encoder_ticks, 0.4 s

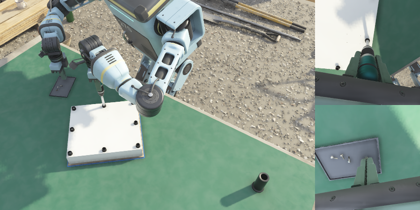R joints 71 49 -69 113 63 -88 -76, 415 -230 792, -2 3 -100, -71 -71 -1, 2. L joints 94 32 -69 124 82 -107 48, 379 108 961, 0 -1 -100, -64 -77 1, 31. Torso joints 436. Base. Camera 745 915 1819, -43 -49 -76, -76 65 0
2861,2610,1265,3337,2770,1043,1185,2,3116,2408,1260,3460,2977,830,2596,31,436,0,0,2048

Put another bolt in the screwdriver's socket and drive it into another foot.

2847,2590,1343,3314,2879,1041,1408,0,3276,2357,1185,3390,3084,885,2655,0,435,0,0,2048
